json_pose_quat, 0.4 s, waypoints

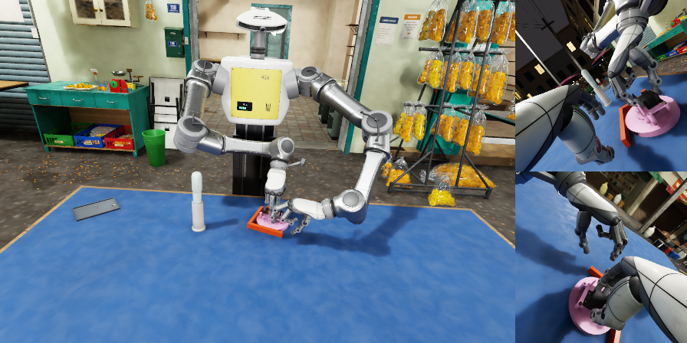R 494 111 51, 0 2 -100, 96 -27 -1, 29, tips 15 27 134, 26 72 135, 7 73 135, -11 46 62. L 610 132 67, -9 -49 -87, 15 85 -50, 60, tips 12 -13 134, 26 -89 136, 7 -88 136, -11 -43 71. Base. Camera 1391 39 628, -90 -1 -43, -3 100 5
{"right": {"position": [0.494, 0.111, 0.051], "rotation": [0.009, -0.795, -0.606, -0.007], "gripper": 0.029, "thumb": [0.015, 0.027, 0.134], "index": [0.026, 0.072, 0.135], "middle": [0.007, 0.073, 0.135], "ring": [-0.011, 0.046, 0.062]}, "left": {"position": [0.610, 0.132, 0.067], "rotation": [0.024, -0.085, -0.962, 0.258], "gripper": 0.060, "thumb": [0.012, -0.013, 0.134], "index": [0.026, -0.089, 0.136], "middle": [0.007, -0.088, 0.136], "ring": [-0.011, -0.043, 0.071]}, "base": [0.000, 0.000, 0.000]}

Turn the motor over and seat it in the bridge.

{"right": {"gripper": 0.014, "thumb": [0.016, 0.035, 0.133], "index": [0.025, 0.069, 0.135], "middle": [0.007, 0.069, 0.134], "ring": [-0.011, 0.045, 0.062]}, "left": {"thumb": [0.013, -0.013, 0.134], "middle": [0.007, -0.089, 0.136]}}
